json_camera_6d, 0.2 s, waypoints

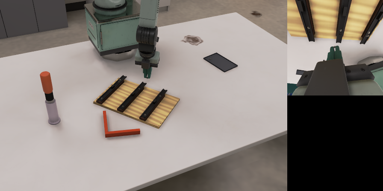R 17 -93 1406, 2 64 77, -98 -15 15, 5. Camera 884, 2 -78 -63
{"arm": {"position": [0.017, -0.093, 1.406], "rotation": [-0.216, 0.755, -0.619, -0.976, -0.155, 0.152], "gripper": 0.005}}

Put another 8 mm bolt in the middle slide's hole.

{"arm": {"position": [0.000, -0.082, 1.402], "rotation": [-0.389, 0.689, -0.612, -0.921, -0.263, 0.289], "gripper": 0.005}}
